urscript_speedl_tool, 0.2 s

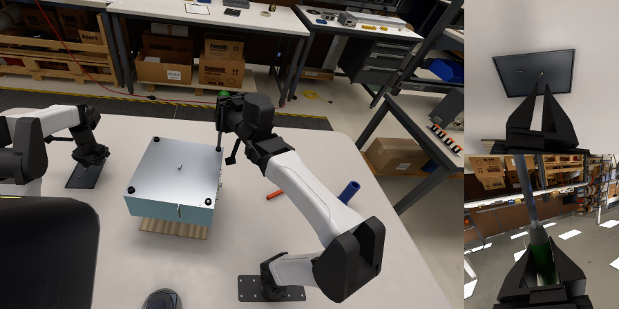R 13 405 564, -46 9 88, -89 1 -46, 29. L -462 697 577, 0 100 0, 23 0 97, 14. Camera 1497, 9 71 70, 99 -12 0

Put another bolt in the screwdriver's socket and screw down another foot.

speedl(in_tool([-0.008, 0.000, -0.003, 0.02, -0.01, 0.00]), a=5) # right
rq_move(190) # right
speedl(in_tool([0.000, 0.000, 0.000, 0.00, 0.00, 0.00]), a=5) # left
rq_move(206) # left
